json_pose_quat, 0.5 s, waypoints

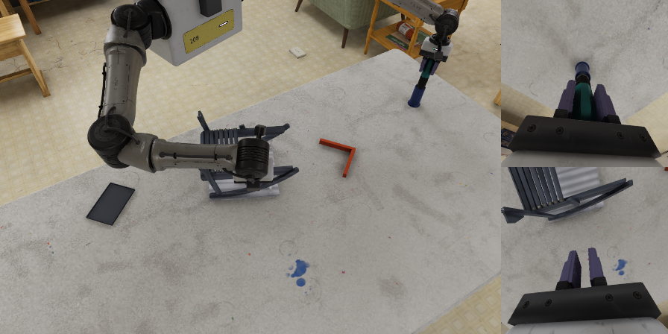R 537 -258 259, -28 28 -92, 71 70 0, 16. L 592 596 177, 4 -17 -98, -97 -26 1, 30. Base. Camera 987 -697 1064, -46 44 -77, 71 71 -2
{"right": {"position": [0.537, -0.258, 0.259], "rotation": [0.185, -0.376, -0.904, -0.078], "gripper": 0.016}, "left": {"position": [0.592, 0.596, 0.177], "rotation": [0.056, 0.790, -0.607, 0.068], "gripper": 0.030}, "base": [0.000, 0.000, 0.000]}

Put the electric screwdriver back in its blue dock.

{"right": {"position": [0.538, -0.258, 0.259]}, "left": {"position": [0.592, 0.597, 0.173], "rotation": [0.055, 0.790, -0.607, 0.067], "gripper": 0.056}}
